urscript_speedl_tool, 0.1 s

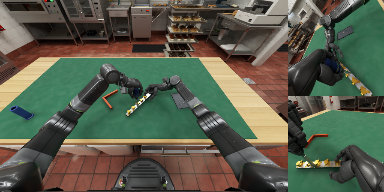R 26 538 454, -56 69 -46, -59 6 81, 22, tips 15 20 124, 15 72 125, 6 43 74, -10 40 66, -21 39 60. L -49 448 391, 0 100 3, -87 2 -50, 24, tips 20 -26 124, 24 -67 125, 5 -64 125, -10 -43 56, -22 -42 50. Base. Head 0 46. Camera 588, 0 76 65, 100 0 0

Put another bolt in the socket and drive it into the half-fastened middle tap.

speedl(in_tool([0.000, 0.000, 0.000, 0.00, 0.00, 0.00]), a=5) # right
rq_move(183) # right
set_thumb([0.000, 0.000, 0.000]) # right
set_index([0.000, 0.000, 0.000]) # right
set_middle([0.000, 0.000, 0.000]) # right
set_ring([0.000, 0.000, 0.000]) # right
set_little([0.000, 0.000, 0.000]) # right
speedl(in_tool([0.000, 0.000, 0.000, 0.00, 0.00, 0.00]), a=5) # left
rq_move(230) # left
set_thumb([0.000, 0.000, 0.000]) # left
set_index([0.000, 0.000, 0.000]) # left
set_middle([0.000, 0.000, 0.000]) # left
set_ring([0.000, 0.000, 0.000]) # left
set_little([0.000, 0.000, 0.000]) # left
set_base([0.000, 0.000, 0.00])
set_head([0.00, 0.00])
